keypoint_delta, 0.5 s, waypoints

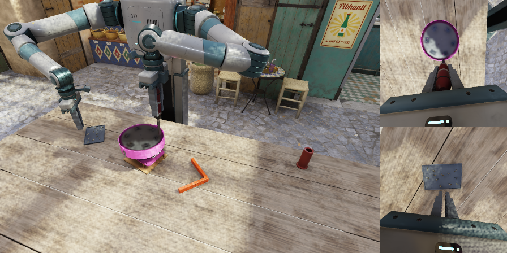R -535 628 850, 1 100 2, 10 2 -99, 9. L -116 424 681, 0 100 1, 33 -1 94, 30. Base. Camera 698, 1 59 81, 100 -2 0

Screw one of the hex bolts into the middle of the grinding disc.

R510514491527496512483501515 L501499500494501490502500510 B500500500
